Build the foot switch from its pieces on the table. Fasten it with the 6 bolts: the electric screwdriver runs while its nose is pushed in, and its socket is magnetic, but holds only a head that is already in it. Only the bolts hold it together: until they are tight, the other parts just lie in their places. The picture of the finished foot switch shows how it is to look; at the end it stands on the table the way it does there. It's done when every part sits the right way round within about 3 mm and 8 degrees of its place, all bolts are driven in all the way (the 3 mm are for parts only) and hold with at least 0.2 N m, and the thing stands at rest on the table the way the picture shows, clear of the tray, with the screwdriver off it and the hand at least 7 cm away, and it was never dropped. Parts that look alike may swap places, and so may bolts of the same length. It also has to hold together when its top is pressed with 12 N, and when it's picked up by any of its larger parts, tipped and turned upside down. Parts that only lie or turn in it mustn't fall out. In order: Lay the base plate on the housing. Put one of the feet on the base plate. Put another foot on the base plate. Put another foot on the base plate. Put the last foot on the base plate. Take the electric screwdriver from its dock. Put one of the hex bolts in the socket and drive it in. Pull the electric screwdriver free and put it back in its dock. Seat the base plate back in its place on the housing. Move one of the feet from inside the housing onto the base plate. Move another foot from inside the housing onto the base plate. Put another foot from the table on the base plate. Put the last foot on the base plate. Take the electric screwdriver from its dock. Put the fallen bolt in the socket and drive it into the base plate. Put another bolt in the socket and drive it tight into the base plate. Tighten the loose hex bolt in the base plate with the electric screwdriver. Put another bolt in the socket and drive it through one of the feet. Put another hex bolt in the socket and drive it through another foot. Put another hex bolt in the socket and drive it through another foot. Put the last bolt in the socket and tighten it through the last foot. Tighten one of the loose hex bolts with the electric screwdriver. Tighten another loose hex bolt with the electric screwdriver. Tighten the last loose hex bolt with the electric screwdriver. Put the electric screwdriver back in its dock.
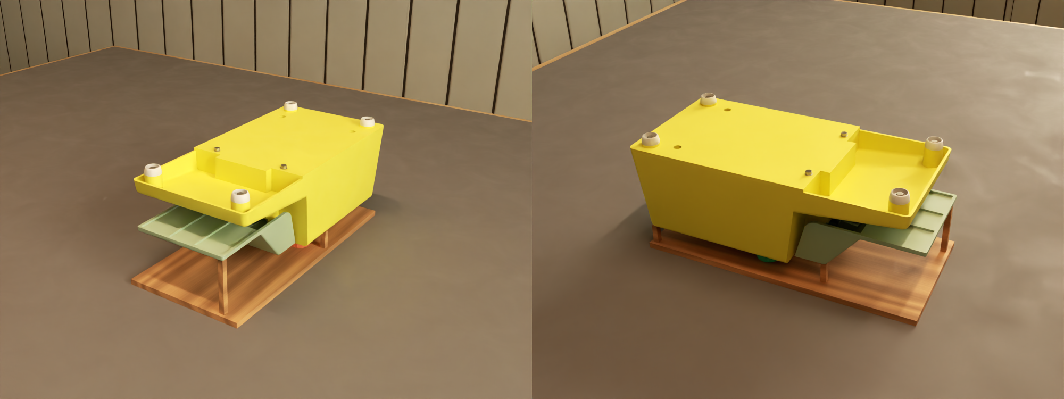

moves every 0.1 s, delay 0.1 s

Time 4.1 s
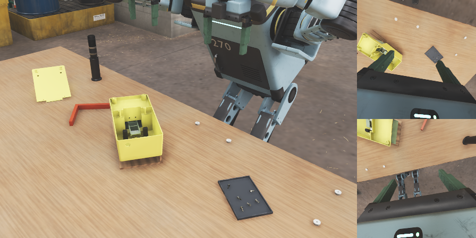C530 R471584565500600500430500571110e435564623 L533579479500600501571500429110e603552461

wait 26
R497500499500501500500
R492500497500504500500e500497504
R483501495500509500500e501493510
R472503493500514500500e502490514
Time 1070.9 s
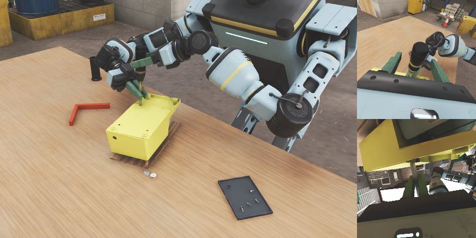C530 R474627502565534432571507570010e459626613 L471598507412536530534505594075e575616451

R503501501500484500500
R503501501500483500500
R503501501500483500500
R502501501500484500500
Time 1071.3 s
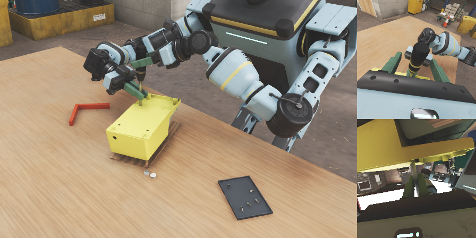C530 R475627503579534450551507586011e458625602 L471598507412536530534505594075e575616451

R502501502500484501500
R502501502500484501500
R502500501500485500500
R501500500500491501500
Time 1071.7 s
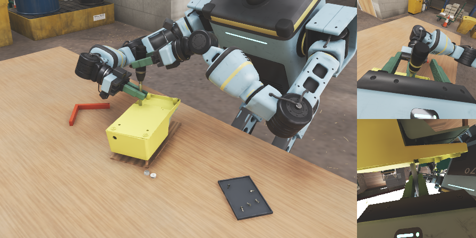C530 R475627504589534470530507595010e459623590 L471599507412536530534505594075e575616451

R501500500
hold
hold
hold
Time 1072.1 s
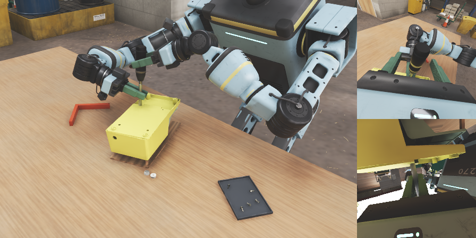C530 R476627504590534475524507597011e459621586 L471599507412536530534505594075e575616451

hold
hold
R501500499500500500500
hold
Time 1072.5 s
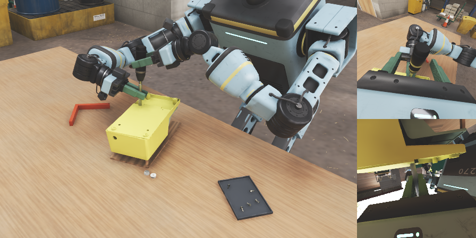C530 R476627504590534475525507597011e459621586 L471598507412536530534505594075e575616451

hold
hold
hold
hold
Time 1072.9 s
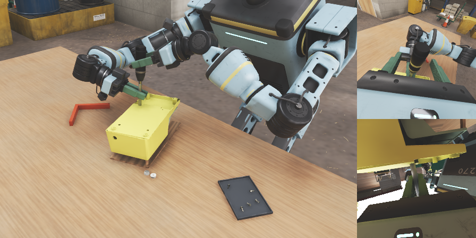C530 R476627504591534475524507597011e459621586 L471599507412536530534505594075e575616451

hold
hold
hold
R500500499
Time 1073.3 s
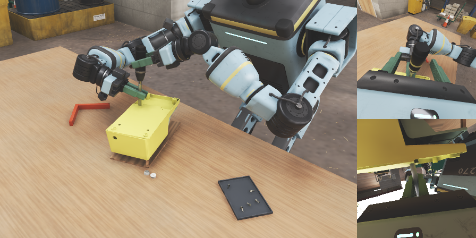C530 R476627504591534475524506597011e459621586 L471598507412536530534505594075e575616451

hold
hold
hold
hold
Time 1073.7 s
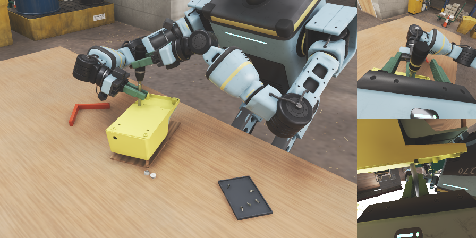C530 R476627504591534475524507597011e459621586 L471598507412536530534505594075e575616451

hold
hold
hold
hold
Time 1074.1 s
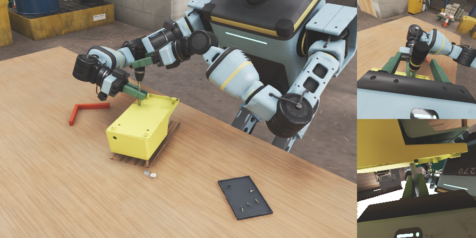C530 R476627504591534475524507597011e459621586 L471598507412536530534505594075e575616451

hold
hold
hold
hold
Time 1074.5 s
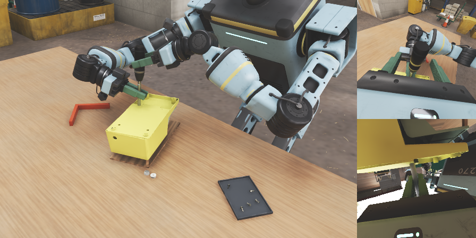C530 R476627504591534475524507597011e459621586 L471598507412536530534505594075e575616451

hold
hold
hold
hold
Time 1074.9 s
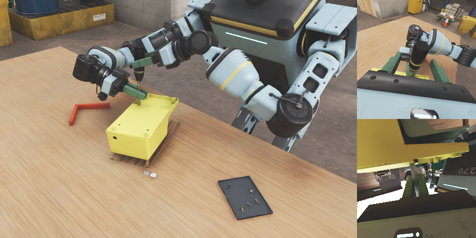C530 R476627504591534475524507597011e459621586 L471598507412536530534505594075e575616451

hold
hold
hold
hold
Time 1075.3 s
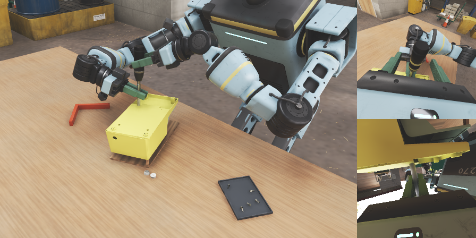C530 R476627504591534475524507597011e459621586 L471598507412536530534505594075e575616451

hold
hold
hold
hold
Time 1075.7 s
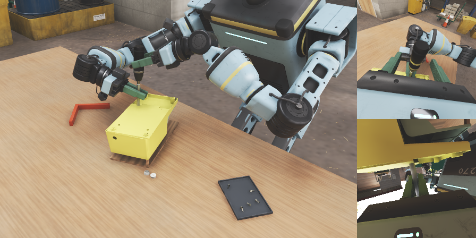C530 R476627504591534475524507597011e459621586 L471598507412536530534505594075e575616451

hold
hold
hold
hold
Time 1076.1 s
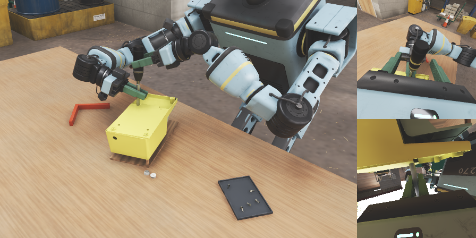C530 R476627504591534475524507597011e459621586 L471598507412536530534505594075e575616451

hold
hold
hold
hold
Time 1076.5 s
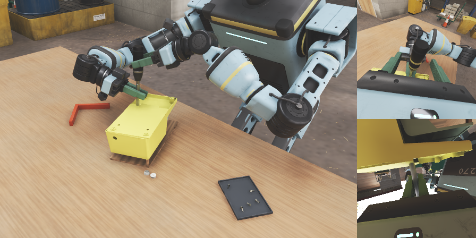C530 R476627504591534475524507597011e459621586 L471598507412536530534505594075e575616451

hold
hold
hold
hold
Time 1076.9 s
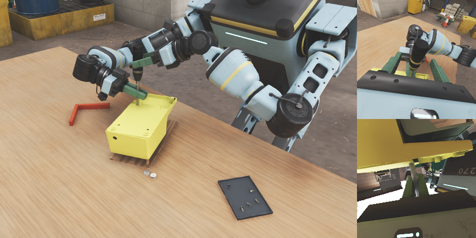C530 R476627504591534475524507597011e459621586 L471598507412536530534505594075e575616451

hold
R500500500500500501525
hold
hold
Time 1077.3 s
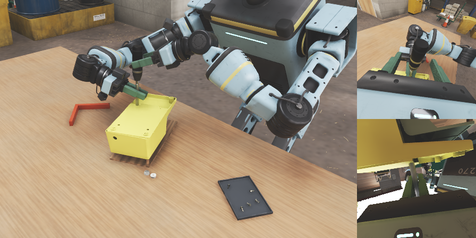C530 R476627504591534475524507597019e459621586 L471598507412536530534505594075e575616451

hold
hold
hold
hold
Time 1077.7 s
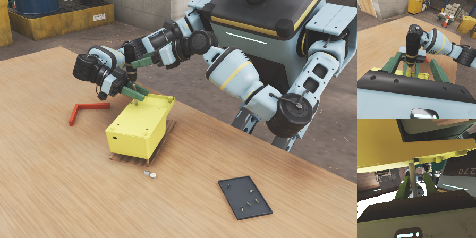C530 R476627504590535475524507597035e459621586 L471598507412536530534505594075e575616451

hold
hold
hold
hold
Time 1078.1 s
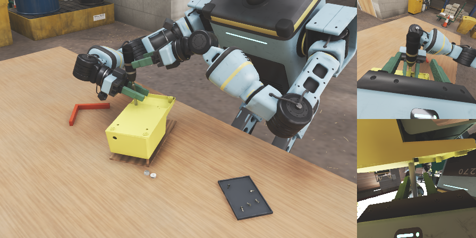C530 R476627504590535475524507597035e459621586 L471598507412536530534505594075e575616451

hold
R499501500
R497502500
R496503501
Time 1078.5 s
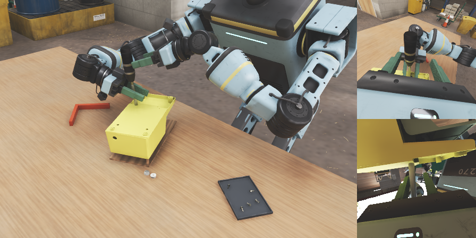C530 R475628504590535475524507597035e459621586 L471598507412536530534505594075e575616451

R494504502
R493505502
R494504502
R496502501
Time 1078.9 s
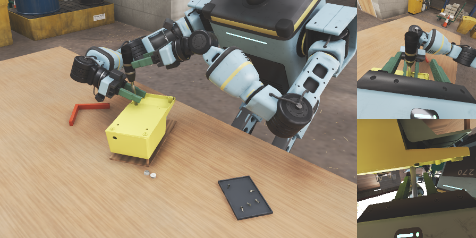C530 R473629505590534475524507597035e459621586 L471598507412536530534505594075e575616451

hold
hold
hold
hold
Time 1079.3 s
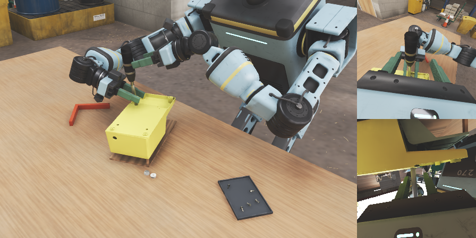C530 R472630505590535475524507597035e459621586 L471598507412536530534505594075e575616451

hold
hold
hold
hold
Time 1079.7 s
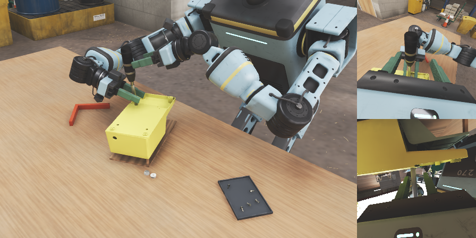C530 R472630505590535475524507597035e459621586 L471598507412536530534505594075e575616451

hold
hold
hold
hold
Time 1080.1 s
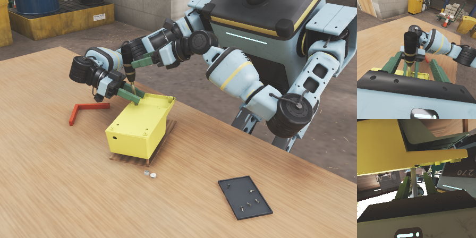C530 R472630505590535475524507597035e459621586 L471598507412536530534505594075e575616451

hold
hold
hold
hold
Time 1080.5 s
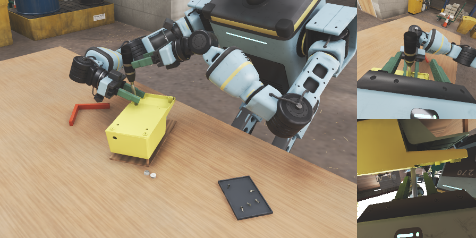C530 R472630505590535475524507597035e459621586 L471598507412536530534505594075e575616451

hold
hold
hold
hold
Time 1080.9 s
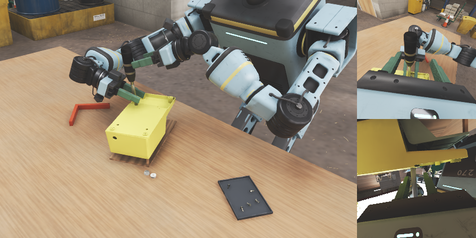C530 R472630505590535475524507597035e459621586 L471598507412536530534505594075e575616451

hold
hold
hold
hold
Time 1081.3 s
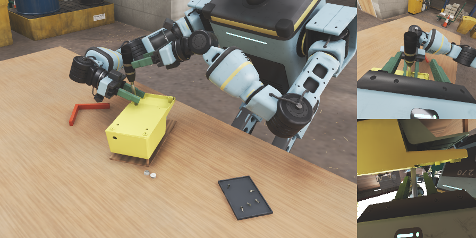C530 R472630505590535475524507597035e459621586 L471598507412536530534505594075e575616451

hold
hold
hold
hold
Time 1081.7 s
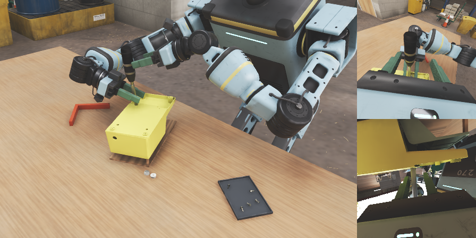C530 R472630505590535475524507597035e459621586 L471598507412536530534505594075e575616451

hold
hold
hold
hold
